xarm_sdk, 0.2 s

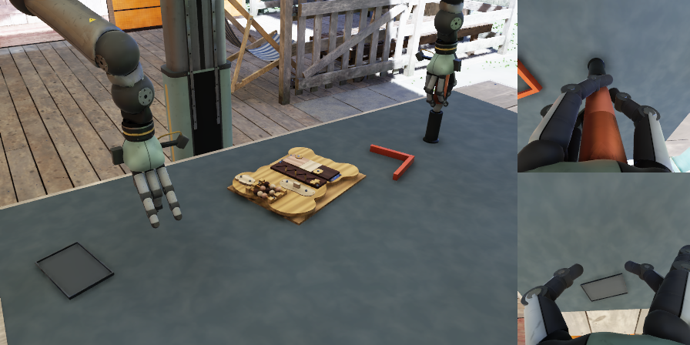R 521 -410 116, 1 0 -100, 100 0 1, 60, tips 0 -39 137, 23 103 129, 0 38 139, -23 102 129. L 487 526 137, 2 11 -99, 0 99 11, 27, tips 0 15 144, 23 3 144, 0 -30 146, -23 -2 146. Base. Camera 1330 -640 644, -74 46 -50, 53 85 0
right.set_servo_cartesian([521.1, -410.3, 116.0, 179.6, 0.1, 90.1])
right.set_gripper_position(404)
right.move_thumb(0.0, -39.5, 137.2)
right.move_index(23.0, 102.9, 128.9)
right.move_middle(0.0, 38.1, 138.7)
right.move_ring(-23.0, 102.4, 129.4)
left.set_servo_cartesian([487.1, 526.2, 137.2, 173.9, 1.2, 179.8])
left.set_gripper_position(182)
left.move_thumb(0.0, 15.1, 144.2)
left.move_index(23.0, 3.4, 144.2)
left.move_middle(0.0, -29.7, 146.5)
left.move_ring(-23.0, -1.6, 146.4)
base.move(0.0, 0.0, 0.0)

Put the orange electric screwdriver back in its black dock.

right.set_servo_cartesian([520.5, -410.4, 115.3, 179.7, 0.0, 90.1])
right.set_gripper_position(405)
right.move_thumb(0.0, -40.1, 136.7)
right.move_index(23.0, 102.3, 128.6)
right.move_middle(0.0, 38.1, 138.8)
right.move_ring(-23.0, 103.0, 129.5)
left.set_servo_cartesian([486.7, 525.2, 130.4, 173.9, 1.3, 179.8])
left.set_gripper_position(81)
left.move_thumb(0.0, -1.9, 136.2)
left.move_index(23.0, 3.6, 144.4)
left.move_middle(0.0, -1.6, 136.4)
left.move_ring(-23.0, -2.7, 146.4)
base.move(0.0, -0.1, 0.0)
